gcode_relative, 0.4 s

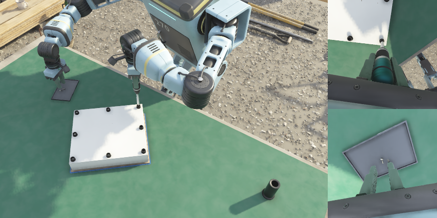R 570 -297 801, 0 0 -100, 86 50 0, 24. L 380 96 977, 0 -1 -100, -64 -77 1, 31. Base. Camera 863 829 1819, -43 -49 -76, -76 65 0

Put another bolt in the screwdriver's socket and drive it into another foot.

T2 G91 G1 X1.7 Y1.8 Z-7.0 A0.0 B0.0 C0.0 S0.0
